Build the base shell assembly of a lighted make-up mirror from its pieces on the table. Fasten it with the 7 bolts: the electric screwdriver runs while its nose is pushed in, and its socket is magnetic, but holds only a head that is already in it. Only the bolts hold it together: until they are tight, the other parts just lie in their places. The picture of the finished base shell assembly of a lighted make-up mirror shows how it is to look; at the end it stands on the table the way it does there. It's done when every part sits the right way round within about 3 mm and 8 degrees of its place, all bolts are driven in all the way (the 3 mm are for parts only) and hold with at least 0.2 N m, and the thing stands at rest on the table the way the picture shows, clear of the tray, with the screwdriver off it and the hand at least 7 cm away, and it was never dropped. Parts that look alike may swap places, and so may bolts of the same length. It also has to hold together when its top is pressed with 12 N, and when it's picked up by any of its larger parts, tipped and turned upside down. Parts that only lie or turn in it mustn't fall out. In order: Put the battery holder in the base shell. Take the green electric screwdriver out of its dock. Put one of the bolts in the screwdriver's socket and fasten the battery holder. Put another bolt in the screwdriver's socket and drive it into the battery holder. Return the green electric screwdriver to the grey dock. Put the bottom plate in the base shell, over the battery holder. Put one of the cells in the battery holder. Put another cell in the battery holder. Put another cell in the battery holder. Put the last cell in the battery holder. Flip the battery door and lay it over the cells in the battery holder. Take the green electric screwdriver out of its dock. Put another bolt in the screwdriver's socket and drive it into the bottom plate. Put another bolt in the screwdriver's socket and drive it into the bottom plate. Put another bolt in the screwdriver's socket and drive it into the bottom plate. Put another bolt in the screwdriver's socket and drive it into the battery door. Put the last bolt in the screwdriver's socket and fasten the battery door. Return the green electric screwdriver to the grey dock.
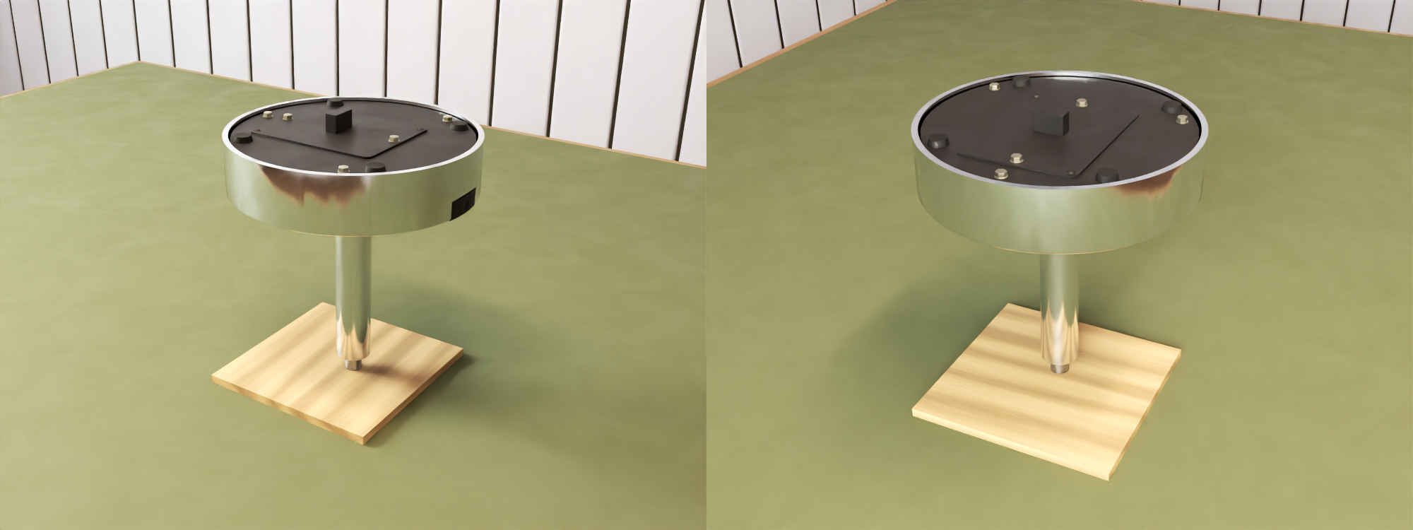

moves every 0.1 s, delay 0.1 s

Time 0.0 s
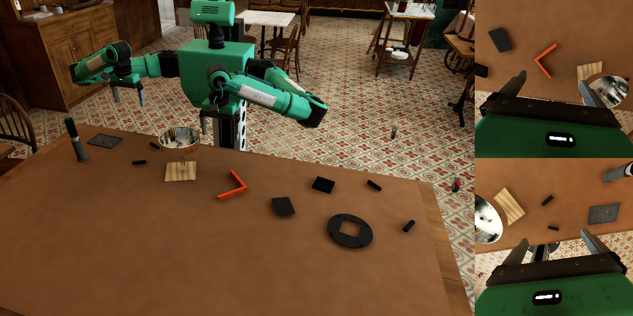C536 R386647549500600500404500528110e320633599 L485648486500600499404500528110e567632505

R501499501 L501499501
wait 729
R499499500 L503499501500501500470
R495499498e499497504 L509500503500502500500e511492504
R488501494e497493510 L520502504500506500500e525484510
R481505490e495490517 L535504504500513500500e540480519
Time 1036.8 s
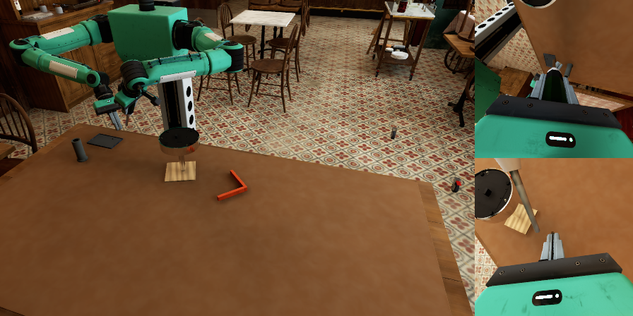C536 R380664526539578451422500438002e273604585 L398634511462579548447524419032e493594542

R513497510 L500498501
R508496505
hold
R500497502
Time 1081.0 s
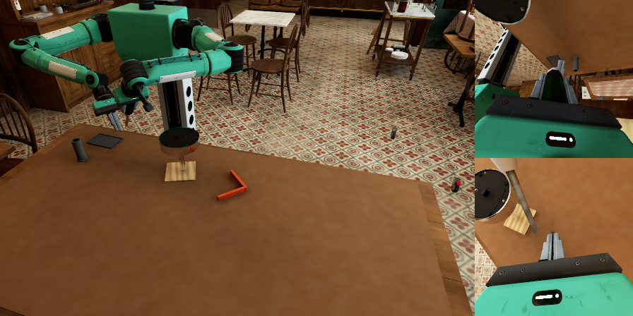C536 R378665524539578451422500438002e272604586 L398634511462579548422500438032e493594541

hold
hold
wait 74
L499498501501497499500
L499498501504492495500
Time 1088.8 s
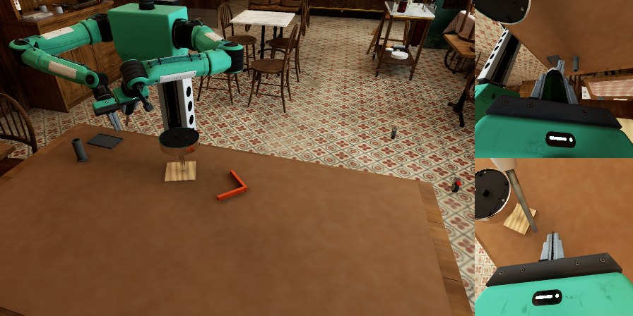C536 R378665524539578451422500438002e272604586 L398634511462579548423501437032e493594541

L500498502507487492500
L500497502507485491500
L500498502506487493500
L499498502503493496500
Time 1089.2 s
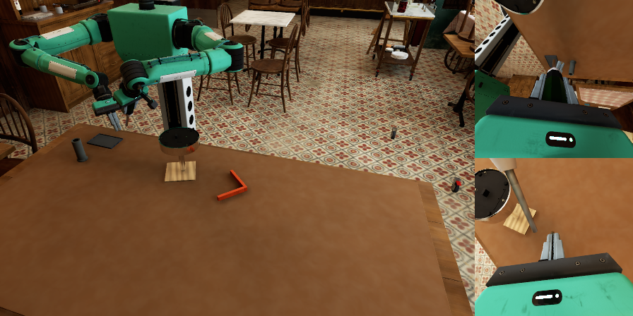C536 R378665524539578451422500438002e272604586 L398634511462579548437516424032e493593542

hold
L499498501
hold
hold
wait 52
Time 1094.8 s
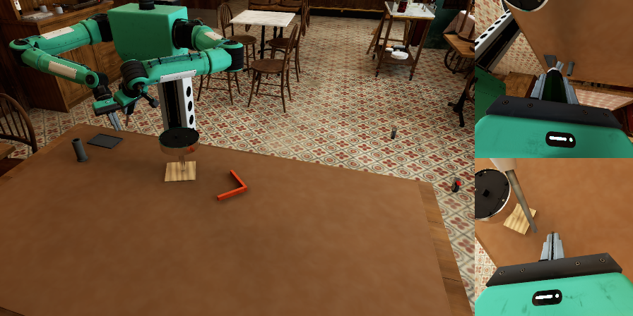C536 R378665524539578451422500438002e272604586 L398634511462579548439517423032e493593542

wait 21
R500499502
R504499504499500500500 L500498502501499499500
R508498507 L500498502501498499500
R512498511499500499500 L499498501501498499500
R514498512
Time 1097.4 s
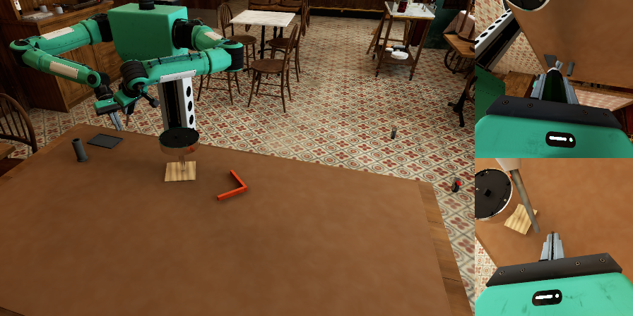C536 R381665526539578450422500438002e273605585 L398634511462579548441519422032e493593542

R511497509
R506496504 L500498502
R502496502
hold
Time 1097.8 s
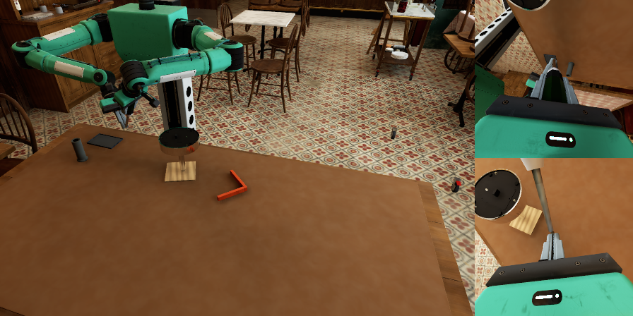C536 R384664528539577450422500438002e275606583 L398634511462579548441519422032e493593542

hold
hold
hold
R500499502
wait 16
R500498501
R501497500
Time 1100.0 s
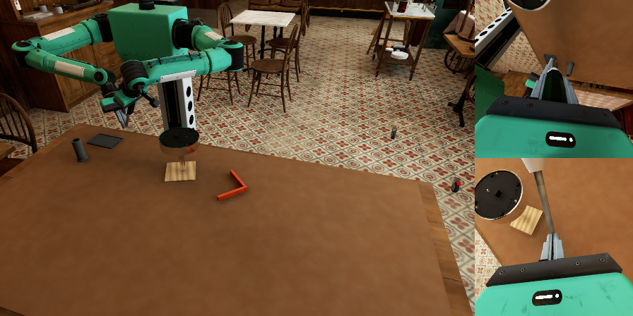C536 R384664528539577450422500438002e275605583 L398634511462579548441519422032e493593542

R502497499
hold
hold
hold
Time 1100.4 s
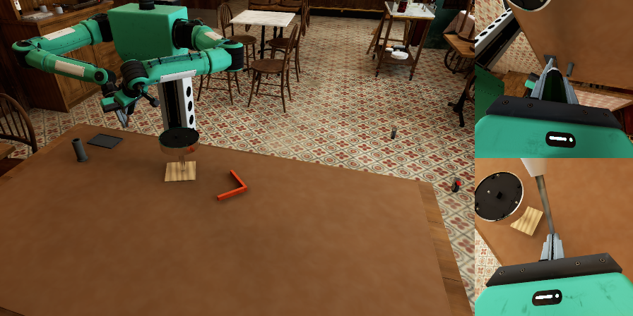C536 R385663528539577450422500438002e276605583 L398634511462579548441519422032e493593542

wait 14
R499499501499500500515
R499499501499500500510
hold
hold
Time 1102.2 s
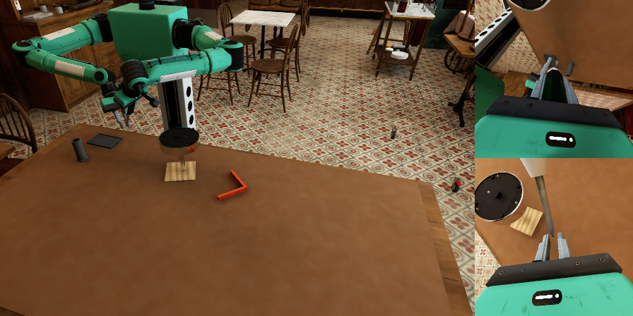C536 R385663528539577450422499438012e276605583 L398634511462579548441519422032e493593542

R498501503 L501496500
R496506506 L503493498
R489506512504500502500 L508490499497500498500
R478499518511500508500 L517489503493500495500
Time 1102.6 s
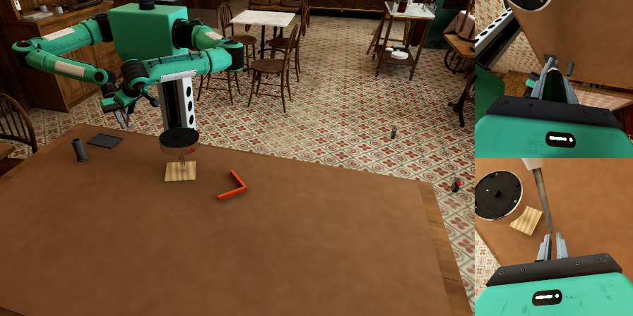C536 R384665529539578450422500438012e274606584 L399633510462579548441519422032e494592542

R469490521517500514500 L526490509488500491500e518482511
R465484522523500519500 L535494513482500486500
R463480522526500521500 L538498516478500482500
R463480522526500520500 L538502516478500481500
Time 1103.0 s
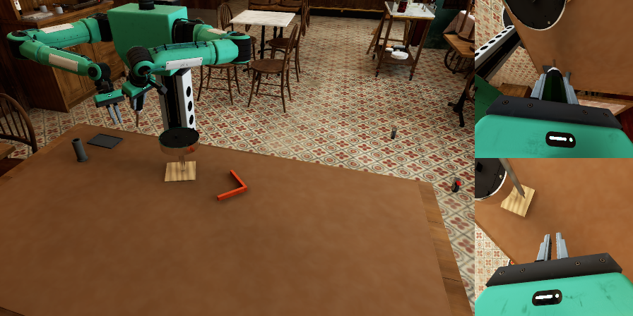C536 R371661537520594474422499438012e275589584 L411630513476593529443511418032e504584549

R467485519521500516500 L533504515480500483500
R475491514514500511500 L527506512485501487500
R484496509507500506500 L518508509490501492500
L509508505496500496500
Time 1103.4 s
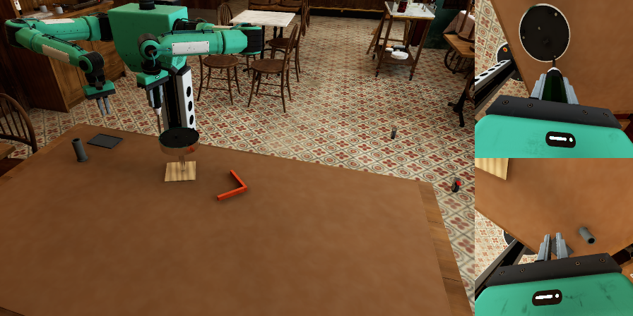C536 R359656544501600499422500438012e276584584 L425633519497600503444501417032e512582555

R498499502 L502505503
hold
L499499502
R499499502
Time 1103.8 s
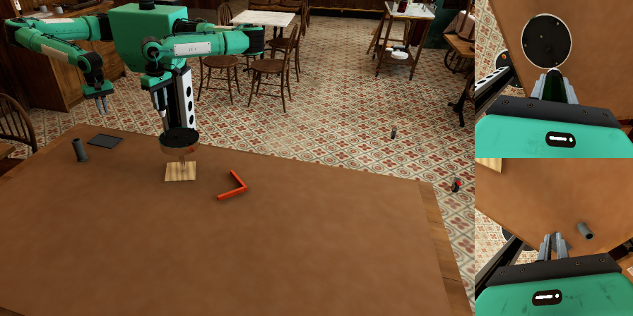C536 R358656544500600500422500438012e276583584 L426635519499600501444501417032e512582555

hold
hold
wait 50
L500499501
L501500500
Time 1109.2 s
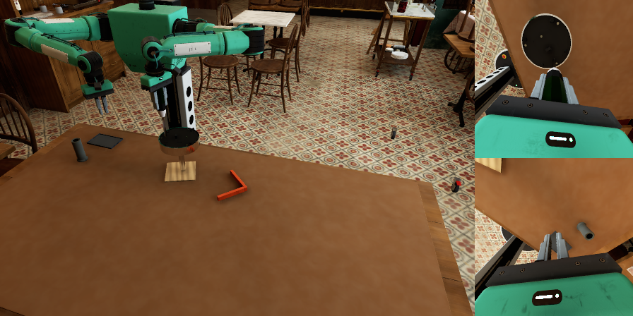C536 R358656544499600500422500438012e276583584 L426635519499600501444500417032e512582555

L501501499
L501502500
L500502501
L500499501499500499500
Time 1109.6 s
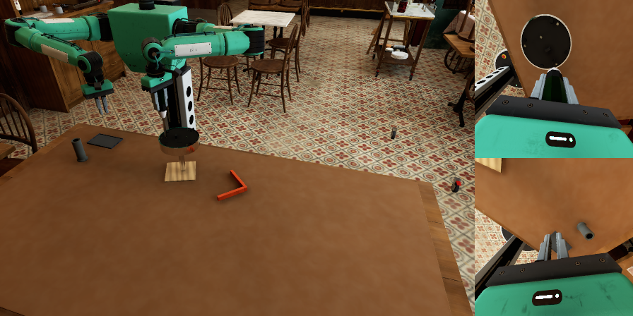C536 R358656544499600500422500438012e276583584 L426637519498600502444500417032e513583555

hold
hold
hold
hold
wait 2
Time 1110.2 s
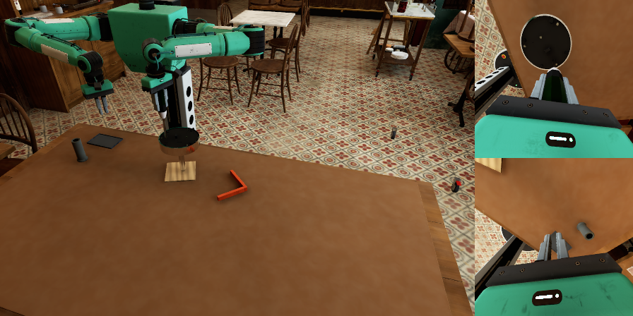C536 R358656544499600500422500438012e276583584 L427637519499600501444500417032e513583555

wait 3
L499499502
L499501502
L499502502
L500504501
L500505501
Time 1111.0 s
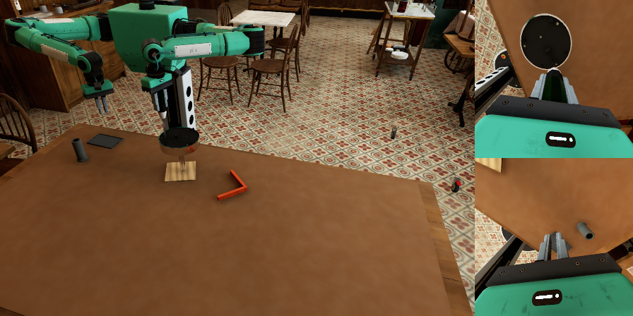C536 R358656544500600500422500438012e276583584 L426637519499600501444500417032e512583555

L500506501
L500506501e497499498
hold
L500505501
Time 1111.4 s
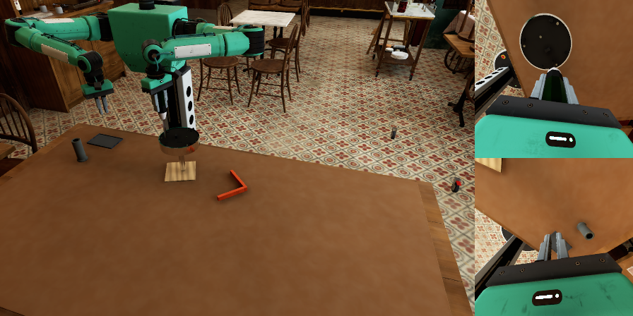C536 R358656544500600500422500438012e276583584 L426638519499600501444500417032e512583555

hold
hold
L501505501
hold
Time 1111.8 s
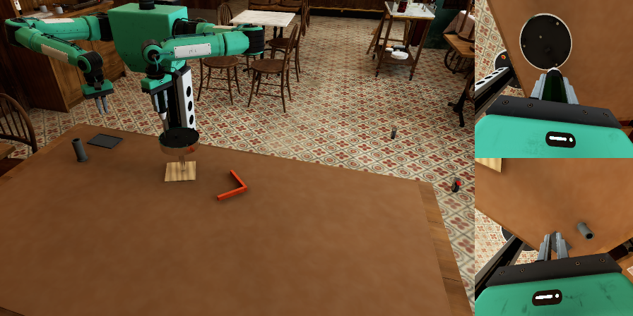C536 R358656544500600500422500438012e276583584 L426638519499600501444500417032e512583555

hold
L500505501
hold
hold
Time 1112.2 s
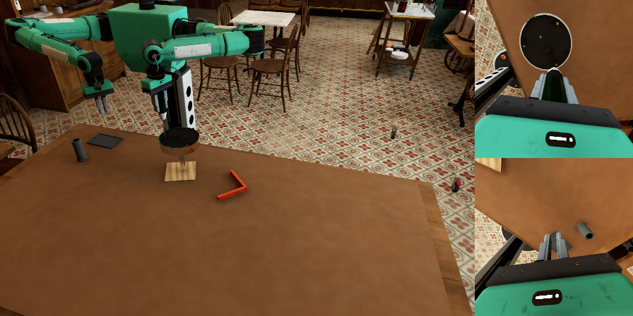C536 R358656544500600500422500438012e276583584 L426638519499600501444500417032e512583555

hold
hold
hold
hold
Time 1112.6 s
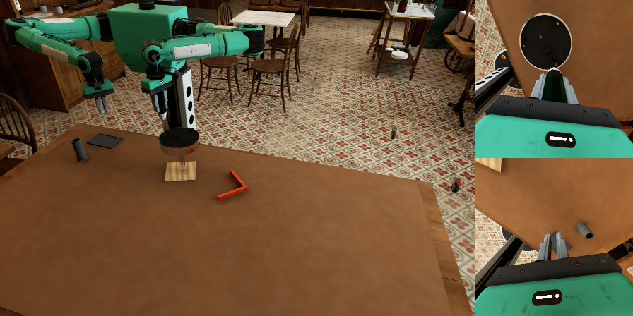C536 R358656544500600500422500438012e276583584 L426638519499600501444500417032e512583555

hold
hold
hold
L500504501
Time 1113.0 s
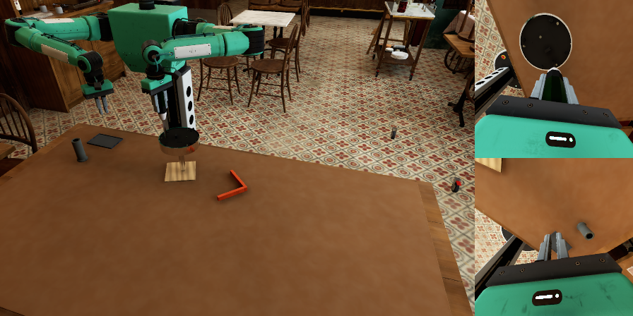C536 R358656544500600500422500438012e276583584 L426638519499600501444500417032e512583555

hold
hold
L501504501
hold
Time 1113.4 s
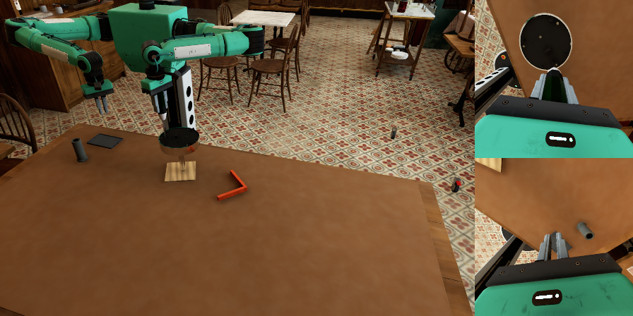C536 R358656544500600500422500438012e276583584 L426639519499600501444500417032e512583555

L500504501
L500504501
hold
hold
